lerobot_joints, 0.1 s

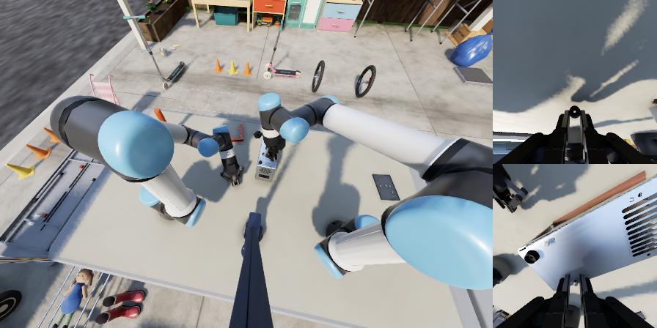R joints 40 5 105 97 94 161, 325 -44 195, -13 -22 -97, 87 -50 0, 14. L joints 14 4 140 113 64 36, 231 130 36, -56 -32 -76, 50 -87 0, 15. Camera -96 12 846, 48 9 -87, 18 -98 0
{"right_j1.pos": 40.4, "right_j2.pos": 5.0, "right_j3.pos": 105.3, "right_j4.pos": 96.8, "right_j5.pos": 94.5, "right_j6.pos": 160.9, "right_grip.pos": 17, "left_j1.pos": 13.5, "left_j2.pos": 4.0, "left_j3.pos": 139.9, "left_j4.pos": 112.5, "left_j5.pos": 63.6, "left_j6.pos": 36.0, "left_grip.pos": 18}

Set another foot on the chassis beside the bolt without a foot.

{"right_j1.pos": 40.4, "right_j2.pos": 5.1, "right_j3.pos": 105.4, "right_j4.pos": 96.9, "right_j5.pos": 94.5, "right_j6.pos": 160.9, "right_grip.pos": 17, "left_j1.pos": 17.8, "left_j2.pos": -0.7, "left_j3.pos": 142.4, "left_j4.pos": 120.2, "left_j5.pos": 67.6, "left_j6.pos": 43.5, "left_grip.pos": 0}
